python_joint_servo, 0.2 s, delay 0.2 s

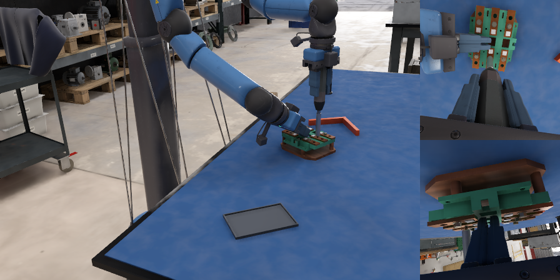R joints 1 6 53 64 -54 -103, 488 -63 64, 35 71 -61, -90 43 -1, 4. L joints -31 30 61 0 -91 2, 530 -61 196, 0 0 -100, 49 87 0, 31. Torso joints 843. Base. Camera 852 -1228 559, -47 79 -39, 87 49 -6
right.servo_j([0.026, 0.110, 0.934, 1.117, -0.937, -1.805])
right.gripper.move(0.004)
left.servo_j([-0.549, 0.518, 1.068, 0.003, -1.587, 0.034])
left.gripper.move(0.031)
torso.move(0.843)
base.move(0.000, 0.000, 0.000)

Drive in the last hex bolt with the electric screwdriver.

right.servo_j([0.021, 0.118, 0.911, 1.110, -0.927, -1.805])
right.gripper.move(0.007)
left.servo_j([-0.547, 0.522, 1.047, 0.005, -1.567, 0.032])
left.gripper.move(0.000)
